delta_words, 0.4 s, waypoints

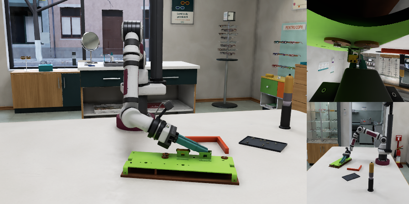R 153 336 900, 91 40 -12, 14 0 99, 6. Camera 385, 0 20 98, 100 -1 0

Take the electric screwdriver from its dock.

R left 22 up 26 away 2 open 2
